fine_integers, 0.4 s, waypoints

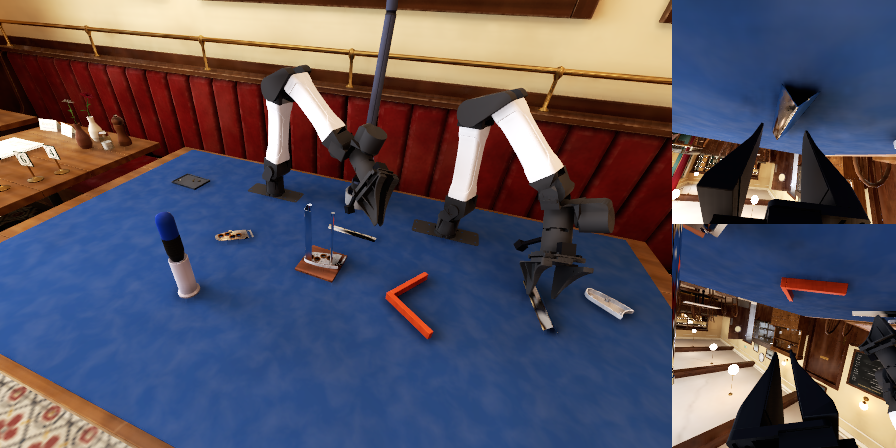R 287 122 137, 72 62 -32, -69 63 -35, 15. L 256 530 27, 66 10 -74, -16 99 0, 51. Camera 900 226 560, -77 -26 -58, -35 94 4
28719,12224,13690,-9816,16240,2202,1547,25638,53041,2705,-1907,24016,693,5147

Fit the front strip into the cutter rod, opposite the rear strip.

28696,12127,13638,-9877,16229,2185,1547,27323,53308,1511,-1838,24023,683,5057
